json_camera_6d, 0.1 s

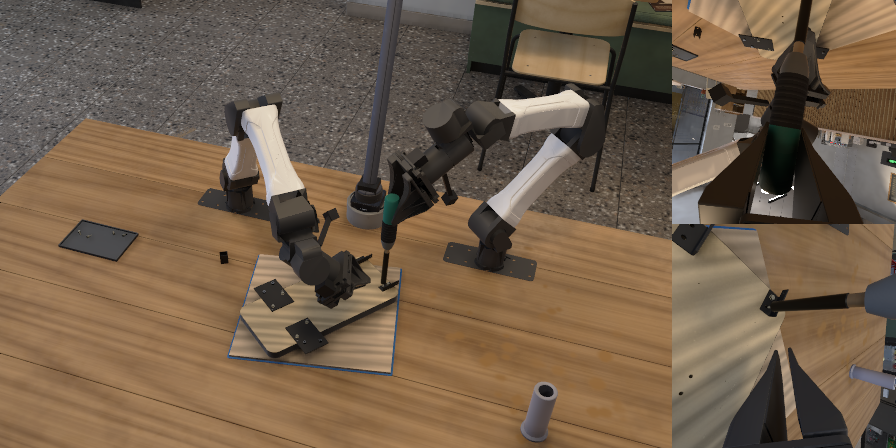R 56 111 1526, 72 52 46, 69 -49 -54, 10. L 109 -16 1471, -78 62 4, 43 58 -69, 30. Camera 1150, 1 -77 -64
{"right": {"position": [0.056, 0.111, 1.526], "rotation": [0.053, -0.704, 0.709, 0.690, -0.487, -0.535], "gripper": 0.010}, "left": {"position": [0.109, -0.016, 1.471], "rotation": [0.449, 0.520, 0.727, 0.433, 0.585, -0.686], "gripper": 0.030}}

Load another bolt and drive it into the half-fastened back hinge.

{"right": {"position": [0.056, 0.111, 1.526], "rotation": [0.053, -0.704, 0.708, 0.690, -0.486, -0.536], "gripper": 0.010}, "left": {"position": [0.106, -0.011, 1.473], "rotation": [0.466, 0.507, 0.726, 0.434, 0.584, -0.686], "gripper": 0.020}}
